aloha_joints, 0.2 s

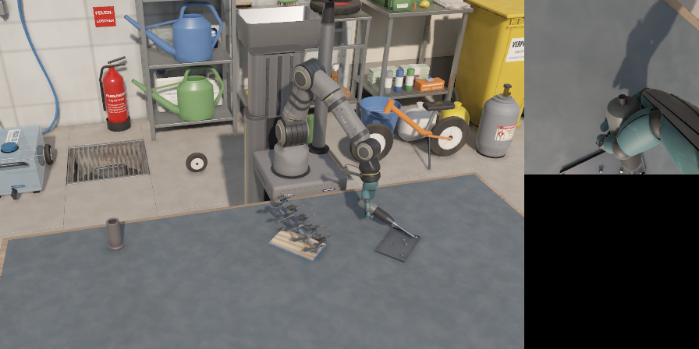R joints -3 13 25 120 -16 34 -116, 444 139 815, 74 -21 -64, -54 38 -75, 3, tips 13 28 103, 17 45 104, 3 42 103. Torso joints 430. Base. Camera 1742 -602 1843, -82 24 -52, 27 96 1
[-0.044, 0.230, 0.436, 2.093, -0.285, 0.587, -2.024, 0.03, 0.013, 0.028, 0.103, 0.017, 0.045, 0.104, 0.003, 0.042, 0.103, 0.430, 0.000, 0.000, 0.000]

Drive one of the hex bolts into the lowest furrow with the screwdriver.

[-0.045, 0.227, 0.436, 2.095, -0.285, 0.584, -2.022, 0.00, 0.013, 0.031, 0.102, 0.018, 0.043, 0.104, 0.004, 0.040, 0.101, 0.430, 0.000, 0.000, 0.000]
